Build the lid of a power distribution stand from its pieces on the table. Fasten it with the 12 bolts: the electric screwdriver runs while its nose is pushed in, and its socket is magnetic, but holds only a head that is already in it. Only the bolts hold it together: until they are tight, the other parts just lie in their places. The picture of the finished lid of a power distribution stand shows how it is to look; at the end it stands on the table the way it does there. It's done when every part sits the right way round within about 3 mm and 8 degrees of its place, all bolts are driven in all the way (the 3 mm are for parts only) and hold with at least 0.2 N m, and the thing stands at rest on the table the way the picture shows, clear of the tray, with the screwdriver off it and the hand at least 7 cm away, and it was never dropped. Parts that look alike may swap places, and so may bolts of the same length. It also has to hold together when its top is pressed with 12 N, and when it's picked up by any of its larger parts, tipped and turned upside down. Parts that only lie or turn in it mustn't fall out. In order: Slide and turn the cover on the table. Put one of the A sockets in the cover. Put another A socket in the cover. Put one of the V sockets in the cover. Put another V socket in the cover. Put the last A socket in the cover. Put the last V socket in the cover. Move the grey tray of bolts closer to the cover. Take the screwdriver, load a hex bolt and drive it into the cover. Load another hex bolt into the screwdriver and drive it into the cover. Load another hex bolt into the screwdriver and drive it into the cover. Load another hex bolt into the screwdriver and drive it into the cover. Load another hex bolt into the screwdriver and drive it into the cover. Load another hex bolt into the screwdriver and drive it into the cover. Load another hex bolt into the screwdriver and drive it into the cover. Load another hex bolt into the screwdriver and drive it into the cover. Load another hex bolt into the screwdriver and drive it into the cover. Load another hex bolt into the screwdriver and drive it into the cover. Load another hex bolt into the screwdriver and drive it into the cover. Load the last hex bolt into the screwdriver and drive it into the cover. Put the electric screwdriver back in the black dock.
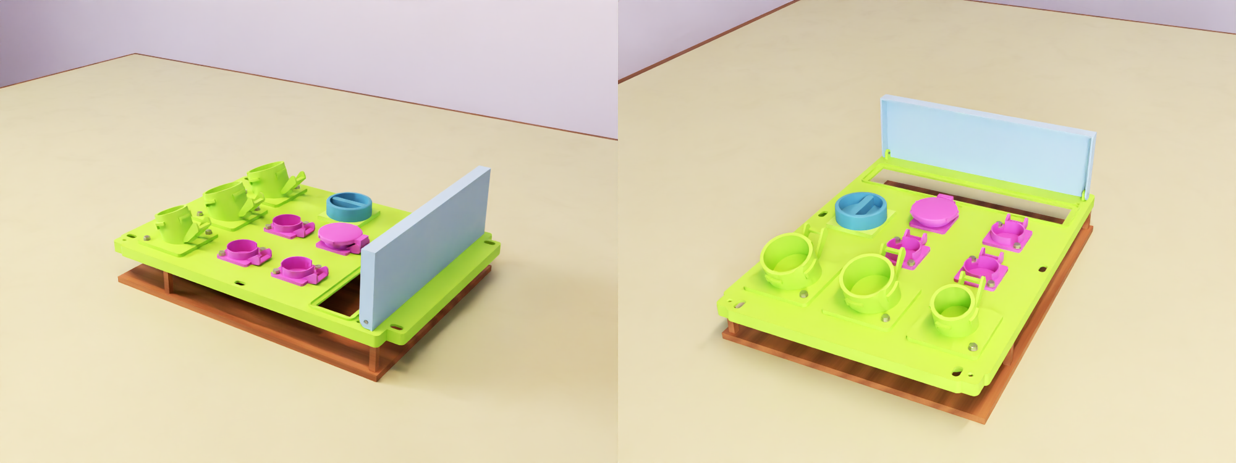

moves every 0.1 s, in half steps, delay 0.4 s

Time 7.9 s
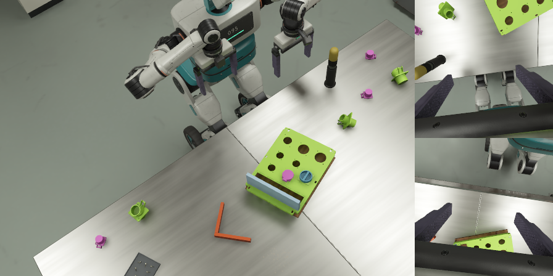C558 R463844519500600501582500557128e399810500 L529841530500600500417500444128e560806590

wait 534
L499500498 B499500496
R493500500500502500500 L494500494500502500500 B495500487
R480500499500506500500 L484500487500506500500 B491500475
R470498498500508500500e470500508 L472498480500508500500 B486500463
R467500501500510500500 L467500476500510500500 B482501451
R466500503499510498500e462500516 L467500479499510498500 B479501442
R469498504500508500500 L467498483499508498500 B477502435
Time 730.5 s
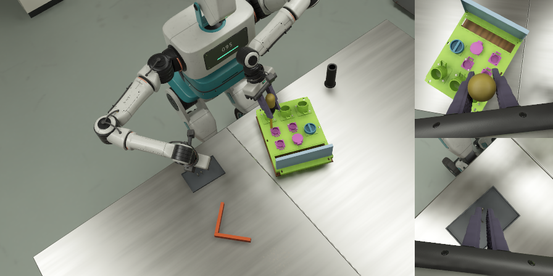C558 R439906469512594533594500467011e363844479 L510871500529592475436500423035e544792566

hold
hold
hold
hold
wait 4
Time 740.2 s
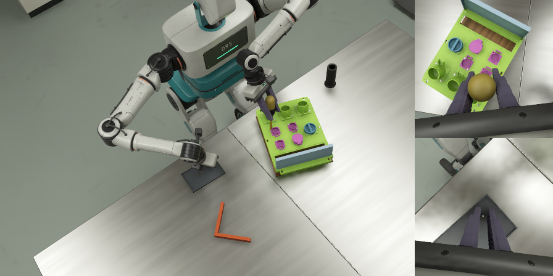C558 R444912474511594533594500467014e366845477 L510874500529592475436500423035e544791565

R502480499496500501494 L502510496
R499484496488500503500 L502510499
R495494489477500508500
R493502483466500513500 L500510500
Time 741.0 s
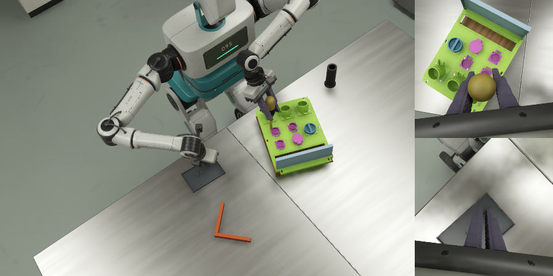C558 R444909473508597523594500467006e366844477 L510875500529593476436500423035e544792565

hold
hold
hold
hold
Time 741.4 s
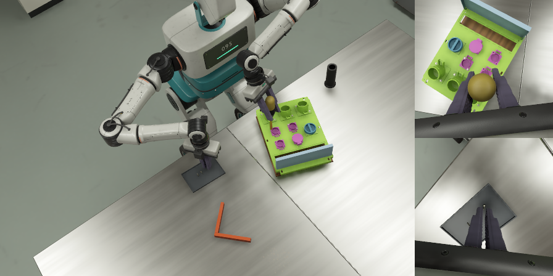C558 R443909469499600497594500467006e368843475 L510875500529592476436500423035e544792565

L503510501
hold
L502512499
L500510500
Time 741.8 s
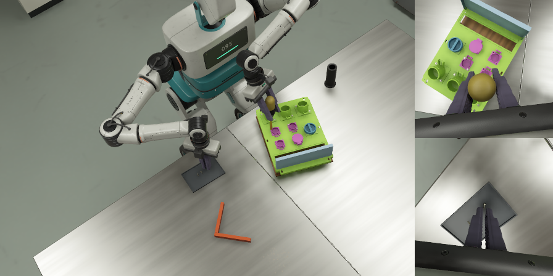C558 R442909469499600496594500467006e368843475 L510875500529592476436500423035e544792565

L500510500
hold
hold
L500510500
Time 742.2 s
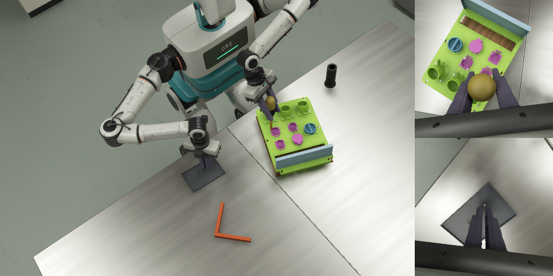C558 R442909469499600496594500467006e368843475 L510875500529593475436500423035e544792565

hold
L501510502
hold
hold
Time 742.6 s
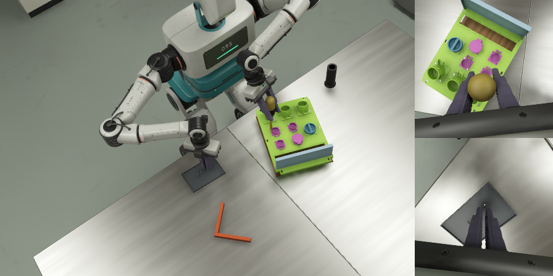C558 R442909469499600496594500467006e368843475 L510875500529592475436500423035e544792565

L500512500
hold
hold
hold
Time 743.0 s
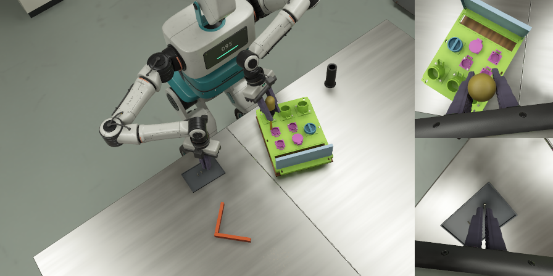C558 R442909469499600496594500467006e368843475 L510875500529592475436500423035e544792565

hold
hold
hold
hold
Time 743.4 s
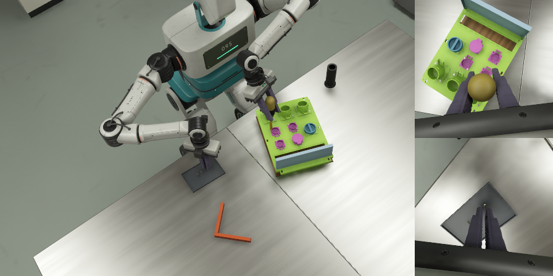C558 R442909469499600496594500467006e368843475 L510875500529592475436500423035e544792565

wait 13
L500510500
R500508500500498500500 L501504502500498500500
R500516500498496501500 L501496502500494500500
R499518498 L501494502500492500500
R500516500500498500494e500496500 L500498500
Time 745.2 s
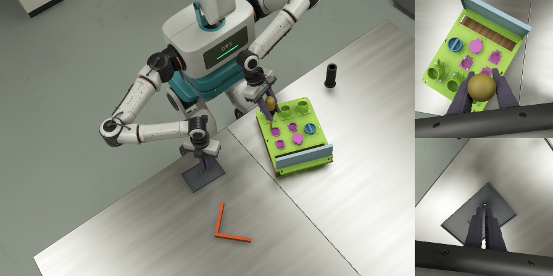C558 R442909469499600496594500467006e368843475 L510875500529592475436500423035e544792565

R500510500 L500494500500498500500
L500492500
L500492500
hold
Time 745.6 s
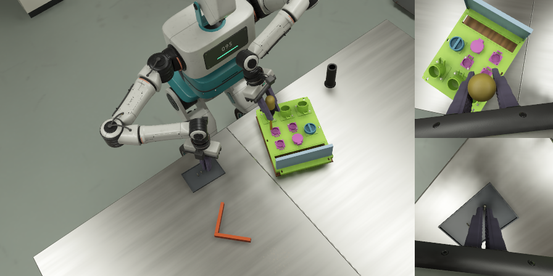C558 R442913469498600495595500468006e368844475 L510874500530592476439500421035e543791565

hold
hold
hold
hold
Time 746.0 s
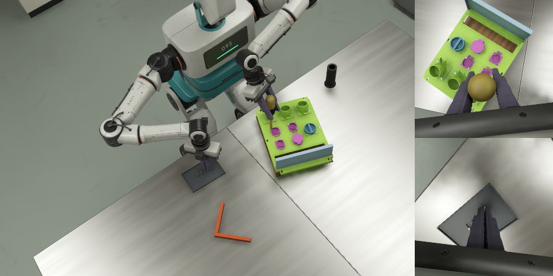C558 R442913469499600495595500469002e368843475 L510873500530592477439500420035e543791565

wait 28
R501492502502502499500 L498488501
R507472503505504497500 L498470501
R529458507512510489500 L499460496496494508500
R562462517524520479500 L498464489489484519500
R587468526536530471500 L497468481482474534500
R599472533545534467500 L494468473478466546500
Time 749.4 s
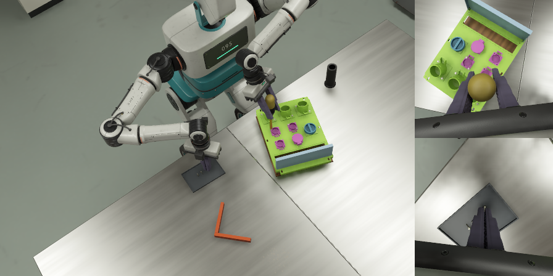C558 R443912469499600496595500468002e368843475 L510873500530592477439500420035e543791565

R604472534553536467500 L493468471477464549500
R602472530555534468500 L493476476483470543500
R598470528556532472500e523520492 L491490482489480531500e525512519
R594470526554528476500 L489506488496490515500
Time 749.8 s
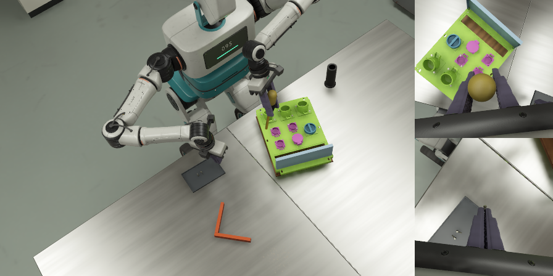C558 R457903473517597516587493451002e371842473 L510864497516594471454481413035e548790570

R575474522543522481500 L490512492498496504500
R549476515524512489500
R524480511509504496500
R508490504 L501498502
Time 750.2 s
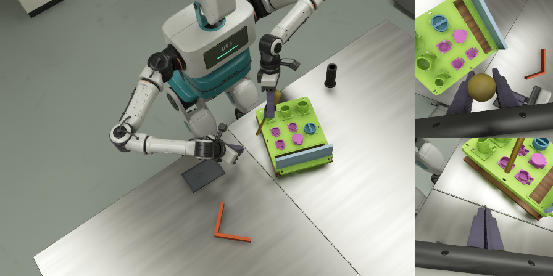C558 R477898479541581543573499431002e377847471 L508860492497593462478462410035e557794576

hold
hold
R500500500
hold
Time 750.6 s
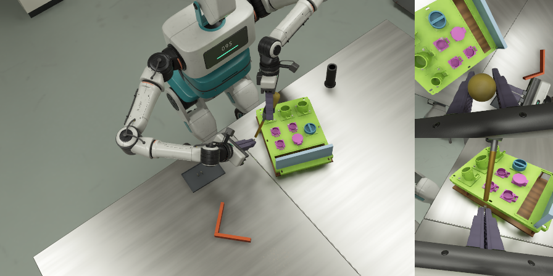C558 R489892483552566554566509425002e382850469 L507862491496592461481461410035e557795575

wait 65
R501498502
R505492504
R508486504501500497500
R506486506
R505488504
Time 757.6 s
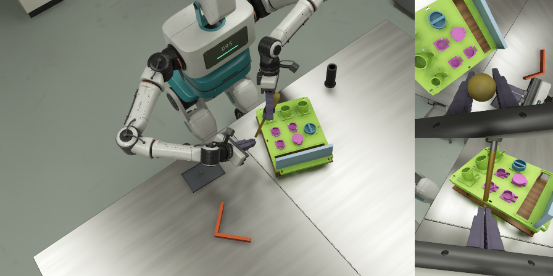C558 R489892483552566554566509425002e382850469 L507862491496592461481461410035e557795575

hold
R501496502501498502500
R501496502507488503500
R501498502511478505500
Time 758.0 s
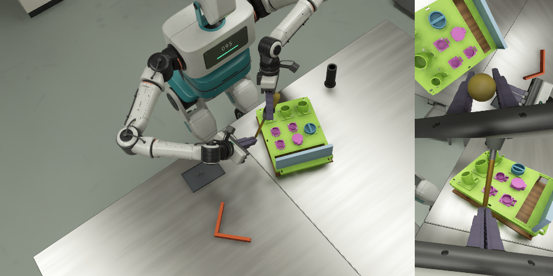C558 R490890484553566554566508425002e382849469 L507862491496592461481461410035e557795575

R501498502513474508500
R499498503509480506500
R499498503500500500500
R501498502494514494500
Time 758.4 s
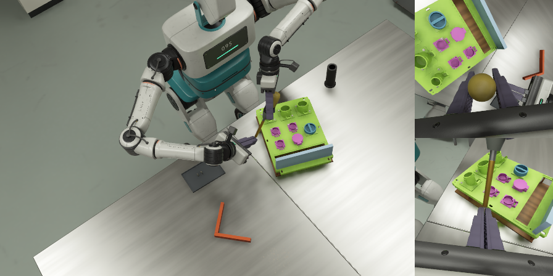C558 R490889484548565559570512430002e385849468 L507862491497592461481461410035e557794576

R500498500495512496500
hold
hold
hold
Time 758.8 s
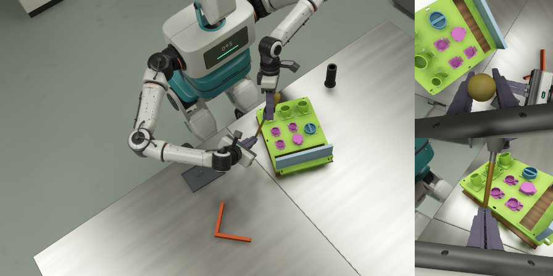C558 R490889484542564564575516436001e393850466 L507862491496592461481461410035e557795576

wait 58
R501500502499500498514
R501500502499500498512
R500500500502500499500
hold
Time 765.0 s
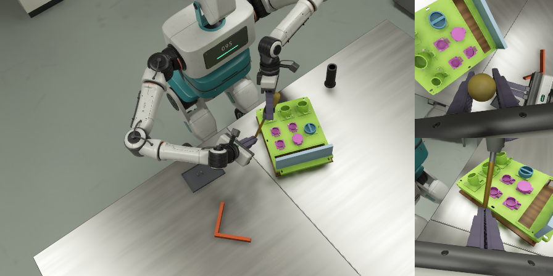C558 R490889484544565562573514433002e389850467 L507862491496592461481461410035e557795576

hold
R494494494498500501500 L505490504501502497500
R486484483497498499500 L514482507501506494500
R476488478487490494500 L523486509505514482500
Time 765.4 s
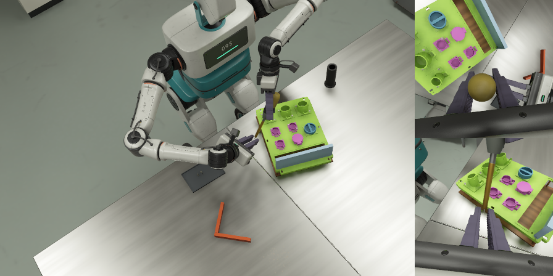C558 R491889484545564562573514433014e389850467 L507862491496592461481461410035e557795575

R463504481474480491500 L528498510511524469500
R451518480459466486500e471484507 L530508509515534458500
R439526473447454482500 L533514509518540452500
R432528473444446485500 L528522510519534456500
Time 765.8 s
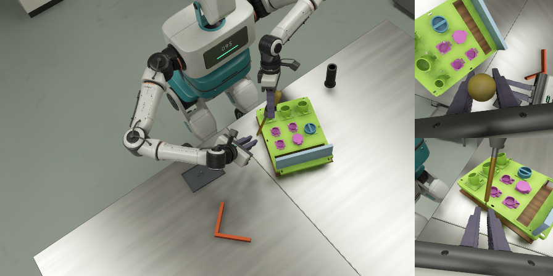C558 R489887482545565561574512434014e389849467 L509860492499593462476463410035e557794576

R429530473446442488500 L519528507517526467500
R429528473448438491500 L511532502511516481500
R427528474451436495500 L506536501
R428526476453434498500 L500526500502502499500
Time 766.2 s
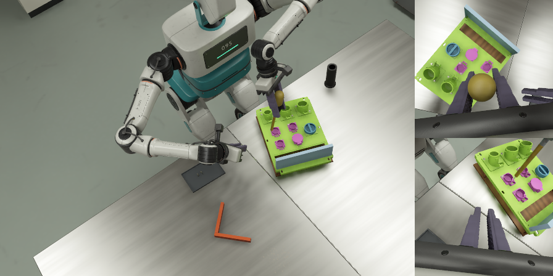C558 R477891477537579549589484458014e382847469 L516863494520594471445487418035e551791572

R428526476453432502500 L498510501
R429524473456430506500
R432522473461430509500
R438520476467438512500
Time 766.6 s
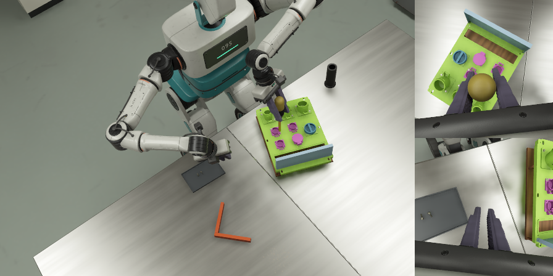C558 R461898471524593529595471512014e374845472 L518870495529592475436500423035e548793566

R451520480473450513495
R466524489482466509500
R483530497493484504500
R493524500498496501504
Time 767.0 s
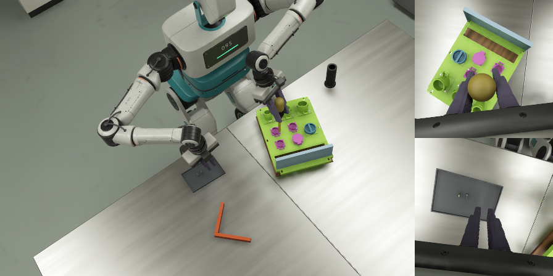C558 R447902466512599509578485560014e366844476 L518871495529593476436500423035e548793566

hold
hold
hold
hold
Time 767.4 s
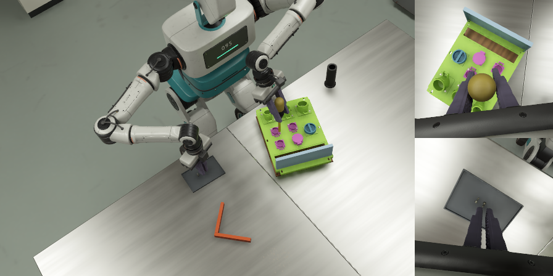C558 R439909463504600498559499580008e363844479 L518871495529593476436500423035e548793566

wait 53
R500506500
R497516499500502500500 L500498500
R497520499500504500500 L499500498
R499516498500504500492
R500510500 L500502500
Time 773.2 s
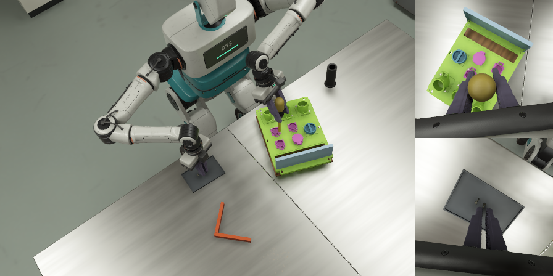C558 R439909463505600497560499580008e362844479 L518871495529593476436500423035e548793566

R500504500 L501502502
L501504502
L500504500
hold
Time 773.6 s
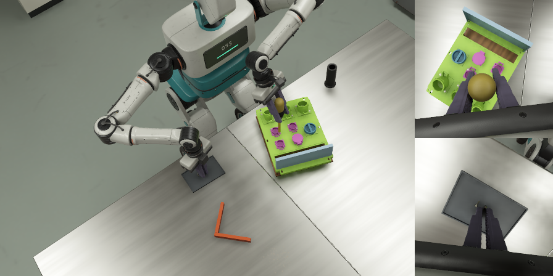C558 R439913463504600497561499579008e362845479 L518871495529593476436500423035e547793566

hold
hold
hold
hold
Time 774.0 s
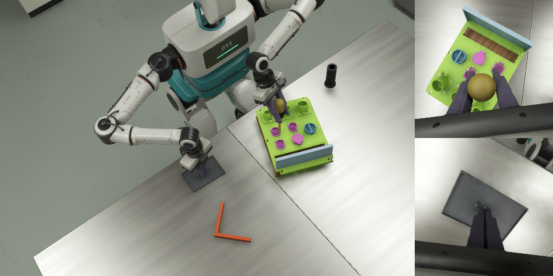C558 R439913463504600498561499579002e362845479 L518873495529593475436500423035e548794566

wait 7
L500500500
hold
hold
hold
hold
hold
hold
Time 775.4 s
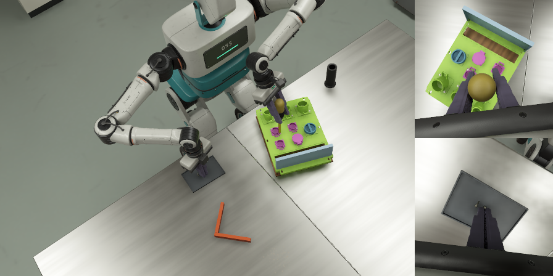C558 R439913463504600497561499579002e362845479 L518873495529593476436500423035e548794565

hold
R500500500
R503486501500502500500 L500502500
R508470502502506499500 L500506500
R522466507508520494500 L500512500
R536472514517538489500e512490489 L500518500
R552478520524552486500 Le496502501
R565480526530564484500 L503510501
R569484528537568487500
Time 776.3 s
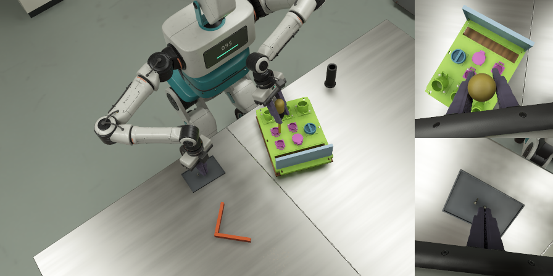C558 R440909464505600498565498576002e363845479 L518873495529593476436500423035e548794565

R568484527539568491500 L504512502
R567484528542568494500 L502510503
R565484526544566494500 L499510503
R567482525547564498500 L498510501
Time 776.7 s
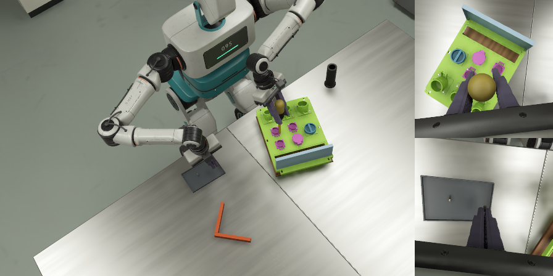C558 R453904469518598513589478540002e367844476 L518874495529593476436500423035e547794565

R568482527550562503500 L497510499
R568482529552560506500
R567482528553558508500 L499510498
R560482525549550508500 L501512497
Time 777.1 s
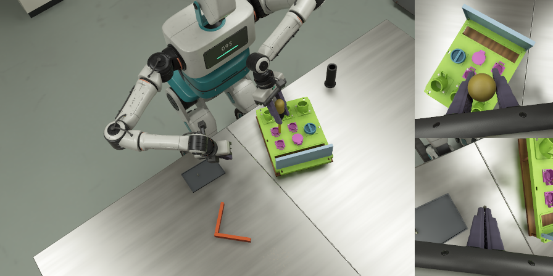C558 R465901474531590529595470491002e372846473 L518874495529592475436499423035e548794566

R549484520542538508500
R533482514528524506500 L502510499
R521480510514512503500
R511484505 L501510502
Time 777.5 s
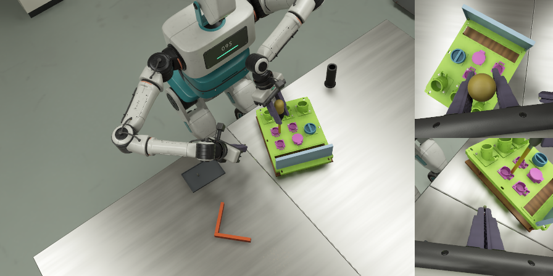C558 R482896480546576547577492437002e378849470 L518874495530592476436500423035e547794565

R504494502
R500500500502500499500 L500510500
hold
R501502497500500500500
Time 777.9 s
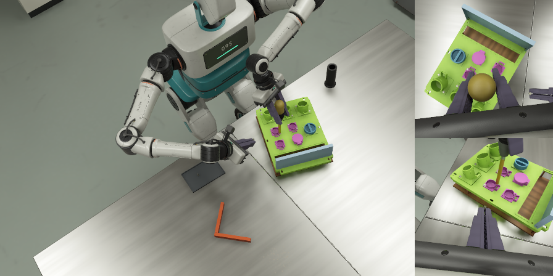C558 R489892484551569552566508425002e382850469 L518874495529593476436500423035e547794565

hold
R500500500
L502510499
hold
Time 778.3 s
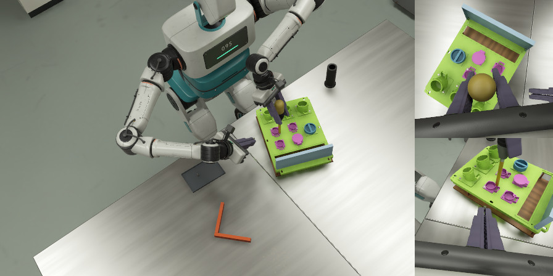C558 R489892484551568552566508425002e382850469 L518874495529592476436500423035e547794565

hold
L500510500
hold
L500512500
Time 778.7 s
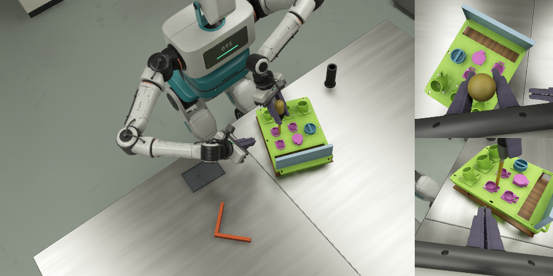C558 R489892484551568552566508425002e382850469 L518875495529592476436500423035e547794565

hold
hold
hold
hold
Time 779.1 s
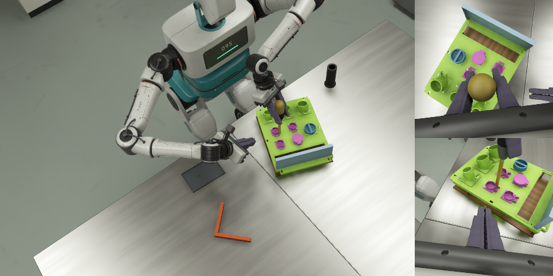C558 R489892484551568552566508425002e382850469 L518875495529592476436500423035e547794565

hold
hold
hold
hold
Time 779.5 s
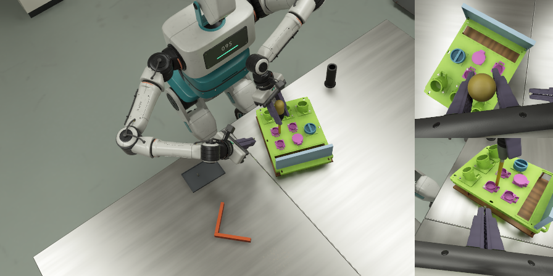C558 R489892484551568552566508425002e382850469 L518875495529592476436500423035e547795565

hold
hold
hold
hold
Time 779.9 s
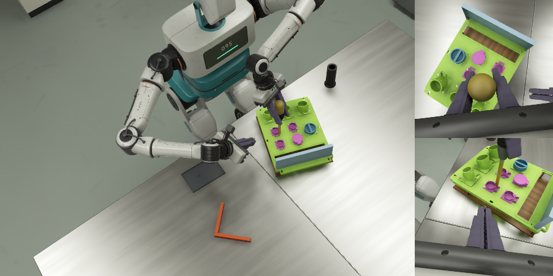C558 R489892484551568552566508425002e382850469 L518875495529592476436500423035e547795565

hold
hold
hold
L500510500
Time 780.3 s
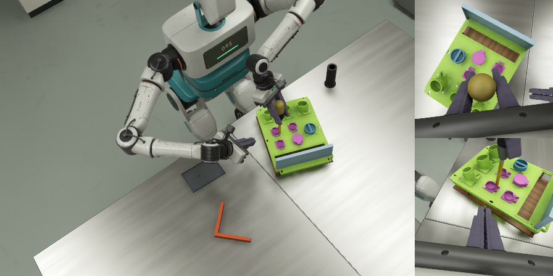C558 R489892484551568552566508425002e382850469 L518875495529592476436500423035e547795565

hold
hold
hold
hold
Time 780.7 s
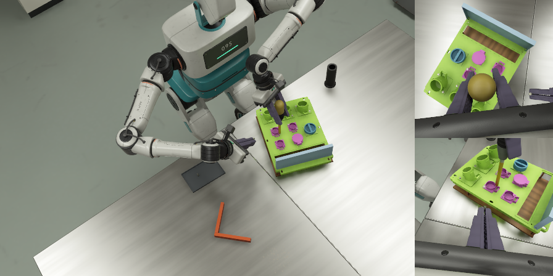C558 R489892484551568552566508425002e382850469 L518875495529592476436500423035e547795565

hold
L503502501500496500500
L503496501500492500500
L501496502
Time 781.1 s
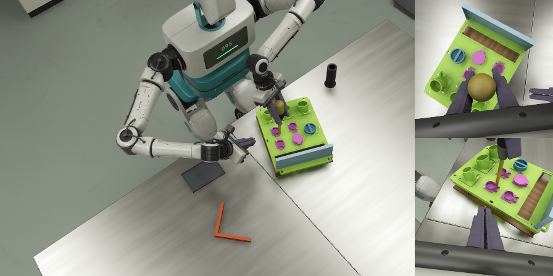C558 R489892484551568552566508425002e382850469 L518875495529592476436500423035e547795565

L500496500500496500500
L500494500
L500490500
L499490503
